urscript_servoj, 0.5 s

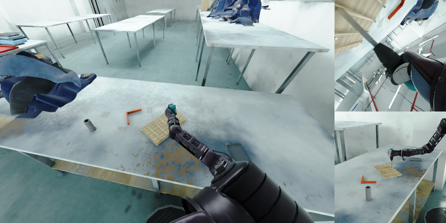R joints 7 32 -14 91 -53 -41 -6, 549 -397 176, 42 -91 -1, 90 42 -5, 0, tips 14 38 101, 17 44 103, 4 39 101, -10 39 101, -23 53 91. Torso joints 729. Base. Head -34 44. Camera 118 -48 693, 59 -40 -70, -56 -83 0
servoj([0.1192, 0.5589, -0.2425, 1.5967, -0.9254, -0.7076, -0.0997])
rq_move(255)
set_thumb([0.014, 0.038, 0.101])
set_index([0.017, 0.044, 0.103])
set_middle([0.004, 0.039, 0.101])
set_ring([-0.010, 0.039, 0.101])
set_little([-0.023, 0.053, 0.091])
set_torso([0.729])
set_base([0.000, 0.000, 0.0000])
set_head([-0.5939, 0.7762])

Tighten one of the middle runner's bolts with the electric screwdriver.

servoj([0.1163, 0.5581, -0.2445, 1.5879, -0.9354, -0.7020, -0.0946])
set_thumb([0.019, 0.058, 0.091])
set_index([0.016, 0.023, 0.092])
set_ring([-0.010, 0.038, 0.101])
set_little([-0.023, 0.052, 0.091])
set_base([0.000, 0.000, 0.0002])
